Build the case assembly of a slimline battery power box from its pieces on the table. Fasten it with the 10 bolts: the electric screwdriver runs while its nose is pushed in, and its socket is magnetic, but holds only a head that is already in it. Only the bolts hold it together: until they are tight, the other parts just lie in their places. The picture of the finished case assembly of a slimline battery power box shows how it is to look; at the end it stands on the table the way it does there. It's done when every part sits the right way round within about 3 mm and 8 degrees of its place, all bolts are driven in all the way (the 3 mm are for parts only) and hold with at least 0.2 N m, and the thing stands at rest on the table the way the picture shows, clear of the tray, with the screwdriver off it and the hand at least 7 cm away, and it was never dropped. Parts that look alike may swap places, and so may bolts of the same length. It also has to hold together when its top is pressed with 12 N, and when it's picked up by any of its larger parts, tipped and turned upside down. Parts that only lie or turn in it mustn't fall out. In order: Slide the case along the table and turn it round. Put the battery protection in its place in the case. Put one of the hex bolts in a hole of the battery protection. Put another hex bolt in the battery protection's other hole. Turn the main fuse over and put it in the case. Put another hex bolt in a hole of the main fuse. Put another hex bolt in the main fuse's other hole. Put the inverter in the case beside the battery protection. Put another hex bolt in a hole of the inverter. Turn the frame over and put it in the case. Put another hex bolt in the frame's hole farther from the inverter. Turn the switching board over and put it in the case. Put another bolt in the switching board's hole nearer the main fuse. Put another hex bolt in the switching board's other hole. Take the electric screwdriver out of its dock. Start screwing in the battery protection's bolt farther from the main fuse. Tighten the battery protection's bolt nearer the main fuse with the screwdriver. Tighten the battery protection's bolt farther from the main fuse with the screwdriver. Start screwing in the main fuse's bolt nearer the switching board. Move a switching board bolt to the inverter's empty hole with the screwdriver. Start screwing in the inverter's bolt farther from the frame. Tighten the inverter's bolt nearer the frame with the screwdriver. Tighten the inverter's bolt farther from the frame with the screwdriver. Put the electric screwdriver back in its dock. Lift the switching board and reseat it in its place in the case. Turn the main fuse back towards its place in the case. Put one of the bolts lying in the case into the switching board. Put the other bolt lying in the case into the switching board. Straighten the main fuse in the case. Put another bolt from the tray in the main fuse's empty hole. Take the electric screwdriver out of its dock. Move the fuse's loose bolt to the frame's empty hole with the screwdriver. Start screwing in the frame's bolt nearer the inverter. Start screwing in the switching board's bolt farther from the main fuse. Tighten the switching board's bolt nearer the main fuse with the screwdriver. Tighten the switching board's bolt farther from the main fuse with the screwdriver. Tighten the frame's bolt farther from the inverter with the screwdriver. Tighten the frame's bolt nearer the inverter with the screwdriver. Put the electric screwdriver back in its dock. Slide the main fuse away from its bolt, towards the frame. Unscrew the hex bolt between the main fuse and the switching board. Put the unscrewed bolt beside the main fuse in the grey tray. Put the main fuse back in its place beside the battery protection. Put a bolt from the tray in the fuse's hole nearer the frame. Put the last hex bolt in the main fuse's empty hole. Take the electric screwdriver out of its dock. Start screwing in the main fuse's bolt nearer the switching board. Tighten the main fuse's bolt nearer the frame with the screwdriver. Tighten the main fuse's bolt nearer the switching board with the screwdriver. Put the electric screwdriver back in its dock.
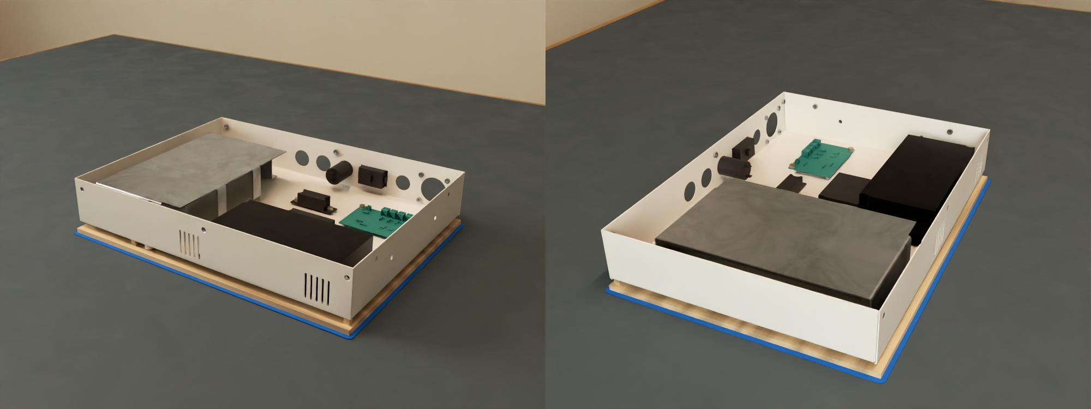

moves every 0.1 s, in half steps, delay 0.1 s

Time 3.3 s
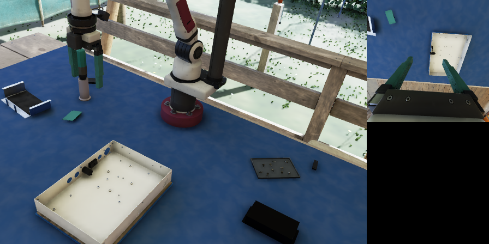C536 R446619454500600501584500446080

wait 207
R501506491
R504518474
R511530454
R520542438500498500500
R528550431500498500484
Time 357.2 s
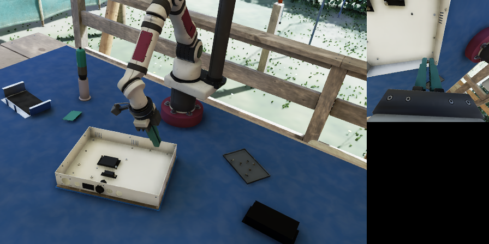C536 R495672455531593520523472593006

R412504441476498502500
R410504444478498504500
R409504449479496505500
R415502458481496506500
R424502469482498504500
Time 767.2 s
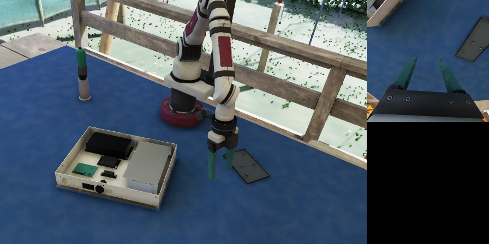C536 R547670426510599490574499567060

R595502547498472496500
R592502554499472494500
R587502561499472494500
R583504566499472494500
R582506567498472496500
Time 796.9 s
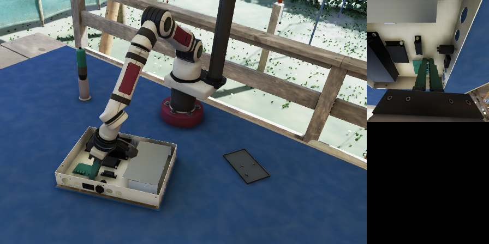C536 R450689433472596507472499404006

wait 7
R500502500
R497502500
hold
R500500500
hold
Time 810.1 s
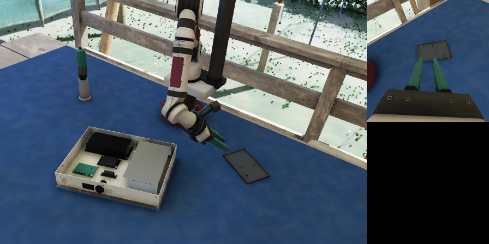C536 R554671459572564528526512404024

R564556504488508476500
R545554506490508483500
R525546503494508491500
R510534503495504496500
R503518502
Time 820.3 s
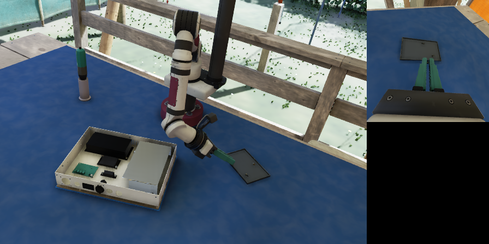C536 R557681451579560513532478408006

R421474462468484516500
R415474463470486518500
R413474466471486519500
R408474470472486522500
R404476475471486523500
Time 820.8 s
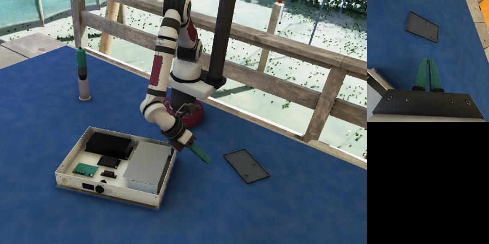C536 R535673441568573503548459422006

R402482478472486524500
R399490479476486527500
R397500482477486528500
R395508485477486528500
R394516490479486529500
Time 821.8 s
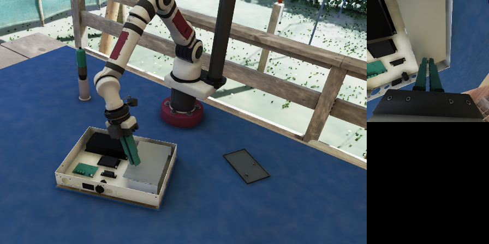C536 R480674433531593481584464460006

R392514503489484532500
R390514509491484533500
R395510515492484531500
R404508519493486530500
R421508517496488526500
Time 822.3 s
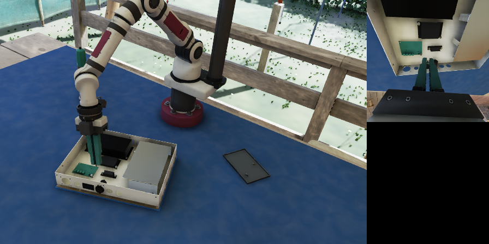C536 R451678435509596475596485477006

R436508513498490520500
R460514508501494513500
R479522505500498507500
R492516501
hold
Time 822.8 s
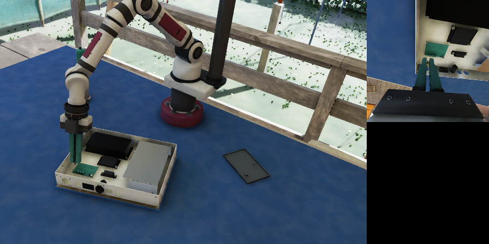C536 R437681438497596473599499485006

hold
hold
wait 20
R500504507
R502512521
R502516531
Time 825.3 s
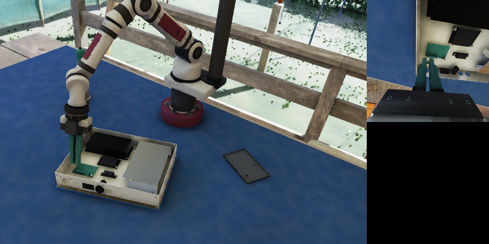C536 R436682439496596472599500485006

R503518537
R503518534
R501518526
R501514516
hold
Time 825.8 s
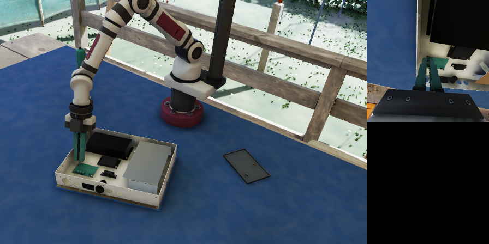C536 R437687447496596472599500485006

hold
R500500500
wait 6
R500502500
R500504500
R500504500
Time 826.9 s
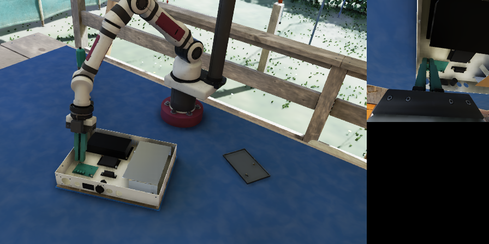C536 R437688448496596472599500485006

R500504500
R500506500
R500506500
R500504500
R500504500
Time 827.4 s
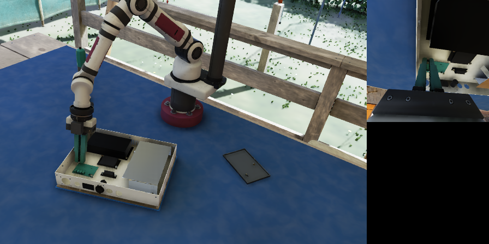C536 R437689448496596472599500485006

R500504500
R499506502
hold
R500500500
hold
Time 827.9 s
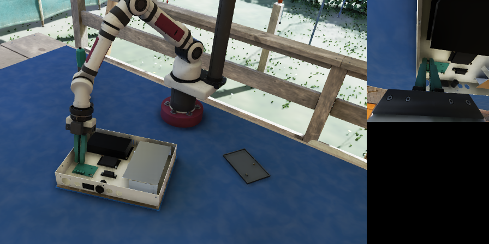C536 R437689448496596472599500485006

hold
hold
R502500501
hold
R500500500
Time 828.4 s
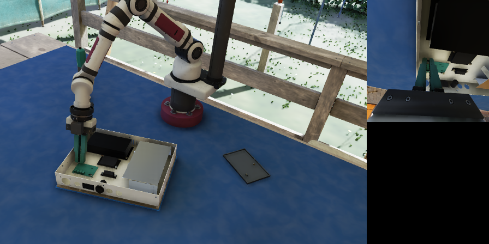C536 R437689448496596472599500485006

hold
hold
hold
R501502498
hold
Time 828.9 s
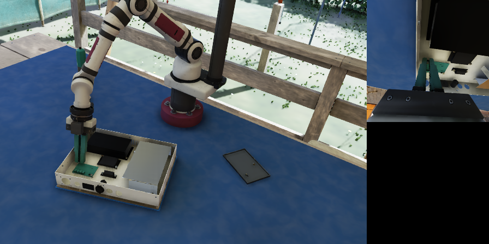C536 R437689448496596472599500485006

R501504498
hold
hold
hold
hold
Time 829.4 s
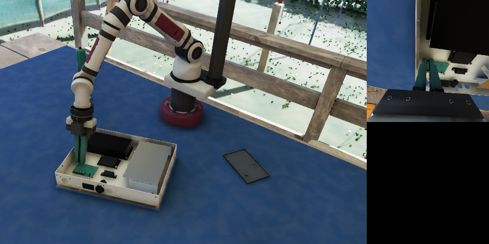C536 R437689447496596472599500485006

hold
hold
hold
hold
R500502497
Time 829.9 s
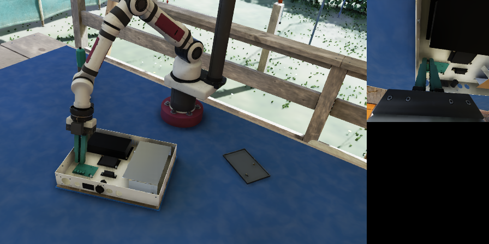C536 R437689447496596472599500485006

hold
hold
hold
hold
hold
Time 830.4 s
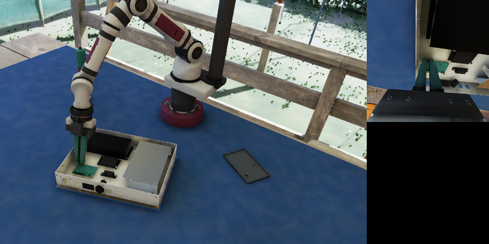C536 R437689447496596472599500485006

hold
hold
hold
R499502502
hold
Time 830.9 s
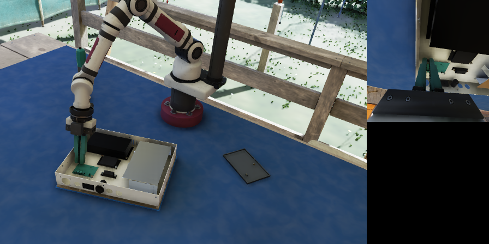C536 R437689447496596472599500485006

R499502502
hold
R499502502
hold
hold
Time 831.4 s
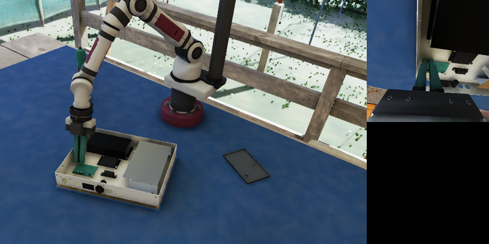C536 R437690447496596472599500485006

hold
hold
hold
hold
R499502502
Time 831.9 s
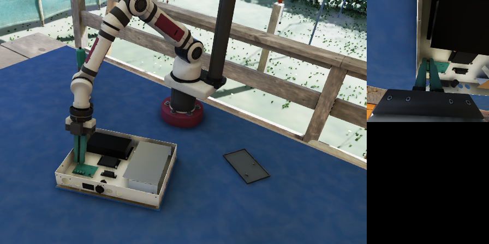C536 R437690447496596472599499485006

hold
hold
hold
hold
R499502502502500501514
R499502502502500501504
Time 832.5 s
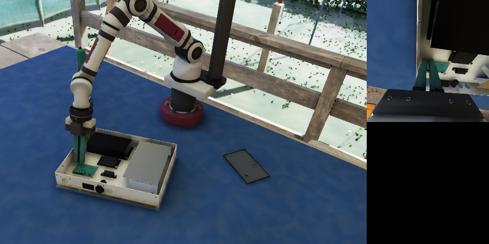C536 R437690447497596472599499485006

hold
hold
hold
hold
hold
hold
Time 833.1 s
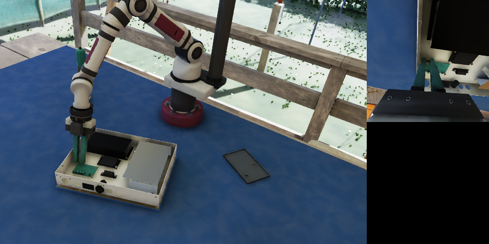C536 R437690448496596473599500485010

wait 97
R499496502
R500480507
R503464512
R507462515501502498500
R509468519502504497500
R519472529502508494500
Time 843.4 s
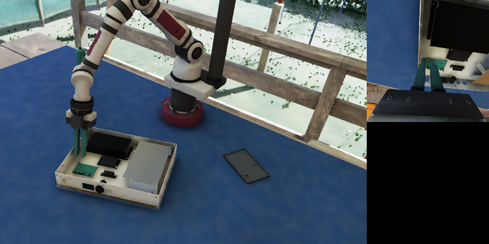C536 R437684450496596473599500485010

R529470541502514494508
R546468556504520491500
R559466568508526489530
R568470574509530487500
R568478574509532484538
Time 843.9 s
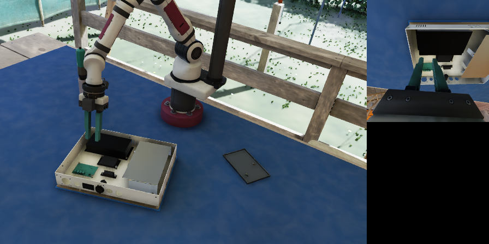C536 R447675462498597476595495469030

R556484573511540481500
R539488568515550479500
R510492551518556479500
R483494537520558480500
R466496533523558482500
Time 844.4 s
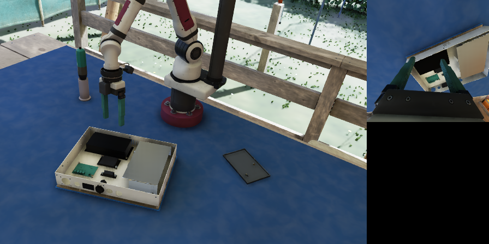C536 R458670480505599485573486433068

R461496533525560486500
R457492535526558492500
R455490539526558494500
R455490541528558498500
R455490544529558501500
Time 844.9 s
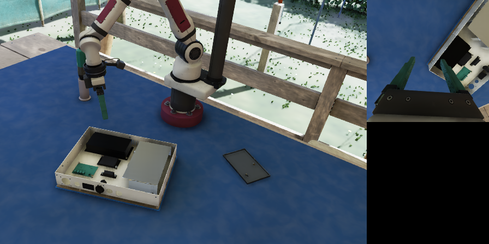C536 R448668489513599502526498403068

R456488547528558506500
R458486548529556508500
R459484549529556508500
R461484551529556511500
R461482551529556514500
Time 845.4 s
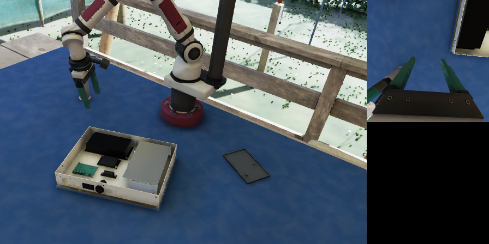C536 R436664502515597519472523407068

R460480548531554515500
R461480546530554517500
R462480549530554520500
R464480550529552521500
R468478548528552523500
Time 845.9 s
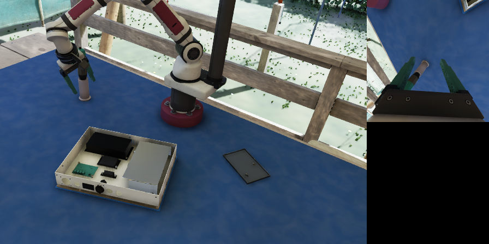C536 R426659515516591537427536442068

R470476548528552526500
R471478546528550526500
R474476546530550527500
R477476545529550528500
R478476544526546529500
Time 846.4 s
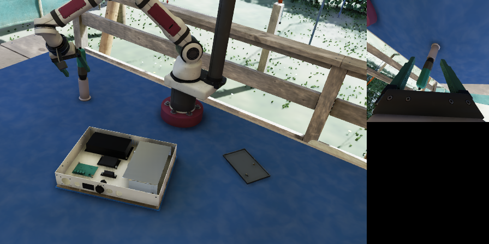C536 R418652528518584552403525493068

R483478540523542526500
R489488536519534521500
R494502532515522516500
R500512524509510509500
R504514515
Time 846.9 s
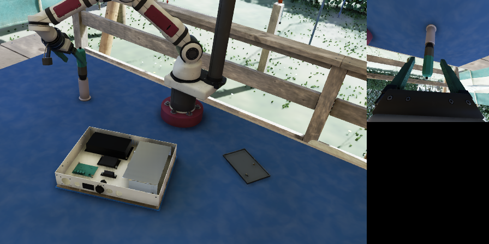C536 R414648539520577560405501530068

R504508508
hold
hold
hold
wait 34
R500504503500502500500
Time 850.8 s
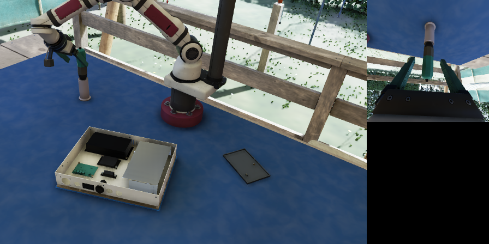C536 R415650541519577561405499531068

R501516513501504498500
R502526524
R508532530
R510538530
R510538530
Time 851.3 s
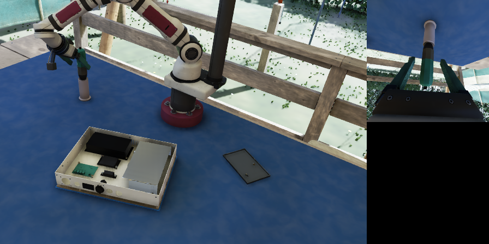C536 R416656546521576561405500532068

R510536530
R508530523
R505520516
R501510508
hold
